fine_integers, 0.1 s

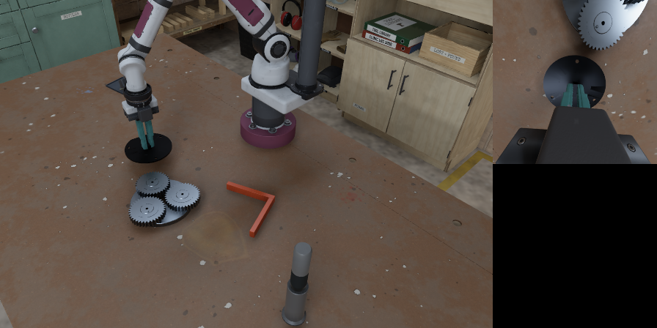R 348 -113 65, -1 -1 -100, 99 -17 0, 8. Camera 737 746 758, -50 -57 -65, -75 66 0
34770,-11333,6456,23976,20233,-172,794

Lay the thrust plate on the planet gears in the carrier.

36564,-6544,6956,20673,23708,-46,15
